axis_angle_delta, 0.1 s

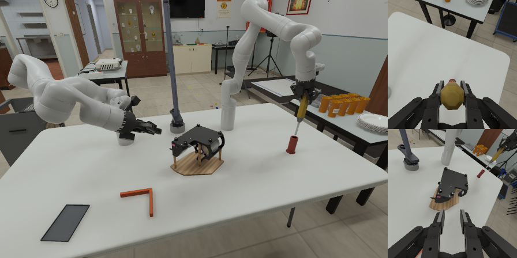R 497 -171 1054, -39 71 -59, 70 64 32, 30. L 414 560 1069, -21 45 -87, 91 42 -1, 32. Camera 1146 -181 1410, -85 22 -49, 25 97 -1

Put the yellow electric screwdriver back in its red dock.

right position: 0.0 0.0 0.0
left position: -0.1 0.0 -0.6; gripper: 2.2
